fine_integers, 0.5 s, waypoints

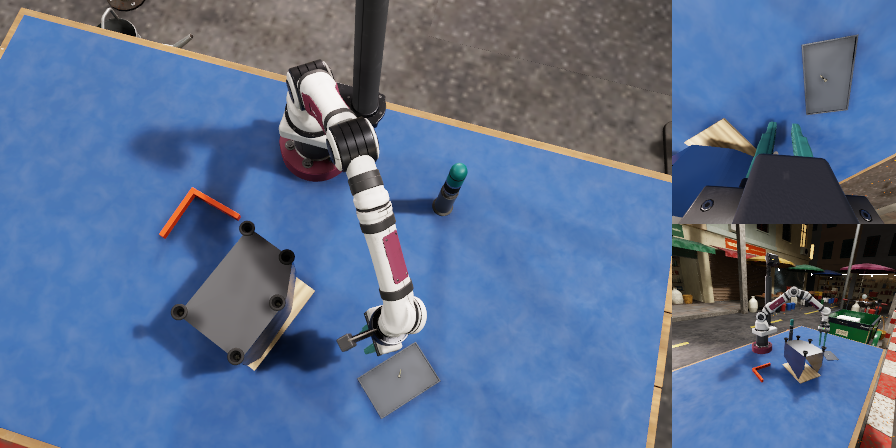R 417 237 116, 12 -18 -98, 83 55 0, 22. Camera 560 228 1307, -29 -10 -95, -29 96 -1
41725,23676,11644,13956,25989,-1473,2169

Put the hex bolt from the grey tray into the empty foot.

43938,28447,7467,5822,29587,-173,2169
